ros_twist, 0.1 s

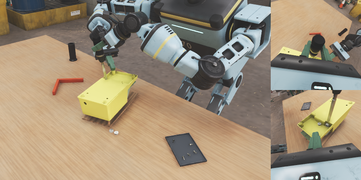R 456 -192 128, 30 82 -48, 94 -33 2, 0. L 557 -159 267, 30 -76 -57, -90 -42 9, 32. Base. Camera 1160 668 656, -61 -61 -51, -71 70 0

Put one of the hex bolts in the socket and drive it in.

right_twist: {linear: {x: 0.000, y: 0.000, z: 0.000}, angular: {x: 0.00, y: 0.00, z: 0.00}}
right_gripper: {position: 0.000}
left_twist: {linear: {x: 0.000, y: 0.000, z: 0.000}, angular: {x: 0.00, y: 0.00, z: 0.00}}
left_gripper: {position: 0.022}
cmd_vel: {linear: {x: 0.000, y: 0.000}, angular: {z: 0.00}}
